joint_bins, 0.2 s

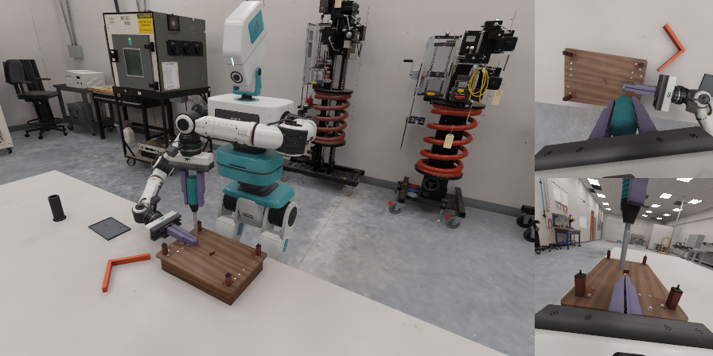R joints 28 28 -49 75 -50 56 -100, 454 29 78, 2 99 -11, 100 -2 1, 2. L joints 98 19 -88 93 -83 95 90, 443 36 231, 1 0 -100, 26 -97 0, 37. Torso joints 358. Base. Camera 1070 628 687, -81 -42 -40, -48 88 4

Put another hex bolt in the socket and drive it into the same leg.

128 127 128 126 128 129 127 5 128 128 125 129 128 125 128 0 130 128 128 128
